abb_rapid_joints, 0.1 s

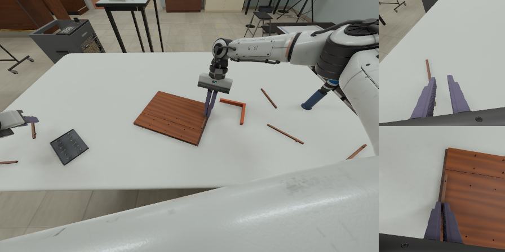R joints 94 29 -113 67 -59 80 -116, 503 -178 36, -28 20 -94, 55 84 1, 5. L joints 81 79 -98 90 49 -39 -127, 586 571 68, 67 27 -70, 32 -94 -5, 26. Torso joints 288. Base. Head -12 55. Camera 141 -15 486, 56 -12 -82, -21 -98 0
T_ROB_R: MoveAbsJ [94.5,29.5,-113.2,67.3,-58.8,80.0,-116.5], vmax, fine, tool0;
T_ROB_R: g_MoveTo 5.4;
T_ROB_L: MoveAbsJ [81.2,78.6,-98.4,90.0,49.2,-39.0,-127.0], vmax, fine, tool0;
T_ROB_L: g_MoveTo 26.0;
Set_torso [288.2];
Set_base [0.0,0.0,0.0];
Set_head [-12.0,55.1];

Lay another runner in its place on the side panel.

T_ROB_R: MoveAbsJ [94.4,29.4,-113.2,67.2,-58.8,80.0,-116.6], vmax, fine, tool0;
T_ROB_R: g_MoveTo 0.0;
T_ROB_L: MoveAbsJ [79.3,77.9,-98.2,85.3,50.5,-37.9,-123.9], vmax, fine, tool0;
Set_base [0.0,0.1,0.0];
Set_head [-11.9,55.1];
